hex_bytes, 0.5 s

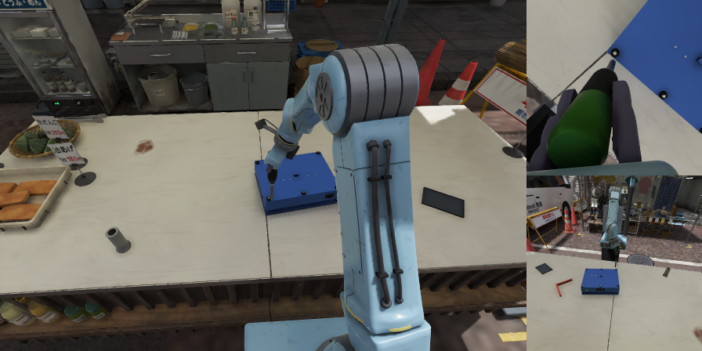R 34 533 575, -30 94 15, 44 0 90, 31. Base. Camera 801, 0 72 70, 100 0 0

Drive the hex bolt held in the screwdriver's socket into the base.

87384B88E800800800FF7800800800
